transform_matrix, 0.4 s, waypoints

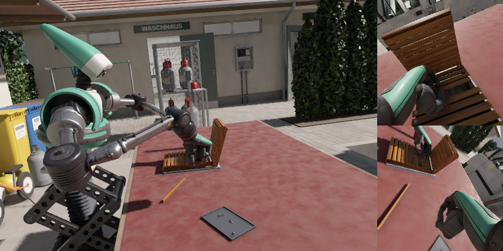R 477 -290 133, -2 -3 -100, 67 74 -3, 0, tips 17 41 106, 20 49 107, 7 45 64, -10 42 57, -22 41 52. L 524 77 49, 0 -33 -94, -100 4 -1, 5, tips 18 -32 107, 18 -62 108, 6 -43 74, -10 -40 66, -21 -39 59. Base. Camera 359 -1144 481, 12 97 -22, 99 -14 -9
right matrix: -0.740 0.673 -0.016 0.477 0.673 0.739 -0.030 -0.290 -0.008 -0.033 -0.999 0.133; gripper: 0.000; thumb: 0.017 0.041 0.106; index: 0.020 0.049 0.107; middle: 0.007 0.045 0.064; ring: -0.010 0.042 0.057; little: -0.022 0.041 0.052
left matrix: -0.045 -0.999 -0.002 0.524 -0.941 0.043 -0.334 0.077 0.334 -0.013 -0.942 0.049; gripper: 0.005; thumb: 0.018 -0.032 0.107; index: 0.018 -0.062 0.108; middle: 0.006 -0.043 0.074; ring: -0.010 -0.040 0.066; little: -0.021 -0.039 0.059
base: 0.000 0.000 0.000

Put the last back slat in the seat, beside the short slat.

right matrix: -0.962 0.270 -0.050 0.445 0.274 0.956 -0.108 -0.256 0.019 -0.118 -0.993 0.122; thumb: 0.017 0.036 0.106; index: 0.019 0.056 0.107; middle: 0.006 0.044 0.069; ring: -0.010 0.041 0.061; little: -0.021 0.040 0.056
left matrix: -0.034 -0.999 -0.001 0.510 -0.963 0.033 -0.268 0.106 0.268 -0.008 -0.963 0.077; thumb: 0.018 -0.031 0.107; index: 0.018 -0.061 0.108; ring: -0.010 -0.040 0.065; little: -0.021 -0.039 0.060
